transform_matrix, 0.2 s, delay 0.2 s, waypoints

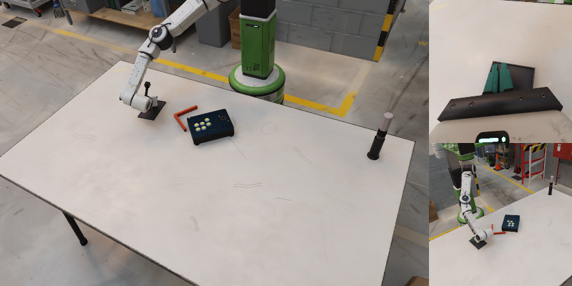R 725 -257 781, -69 -39 -60, -49 87 0, 6. Base. Camera 1733 795 1897, -57 -39 -73, -48 87 -9
matrix: -0.525 -0.492 -0.694 0.725 -0.294 0.870 -0.395 -0.257 0.799 -0.003 -0.602 0.781; gripper: 0.006
base: 0.000 0.000 0.000

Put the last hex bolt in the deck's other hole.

matrix: -0.520 -0.493 -0.697 0.724 -0.294 0.870 -0.396 -0.253 0.802 -0.001 -0.598 0.797; gripper: 0.004
